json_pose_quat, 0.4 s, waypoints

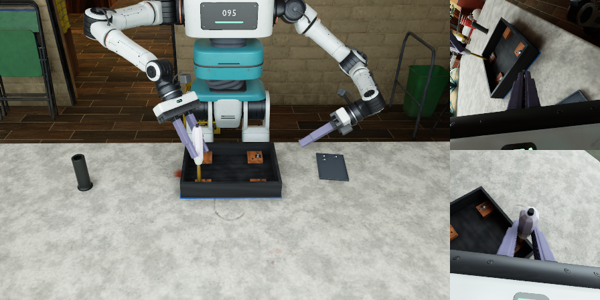R 622 -96 166, 48 43 -76, 67 -74 1, 28. L 452 248 84, 8 -83 -55, -70 35 -62, 2. Base. Camera 1538 -31 781, -83 1 -56, 1 100 0
{"right": {"position": [0.622, -0.096, 0.166], "rotation": [0.121, -0.876, -0.339, -0.322], "gripper": 0.028}, "left": {"position": [0.452, 0.248, 0.084], "rotation": [0.145, 0.353, -0.808, 0.449], "gripper": 0.002}, "base": [0.000, 0.000, 0.000]}

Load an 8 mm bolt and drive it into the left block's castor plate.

{"right": {"position": [0.621, -0.096, 0.158], "rotation": [0.122, -0.877, -0.338, -0.320], "gripper": 0.000}, "left": {"position": [0.454, 0.237, 0.090], "rotation": [0.226, 0.452, -0.726, 0.466], "gripper": 0.000}}
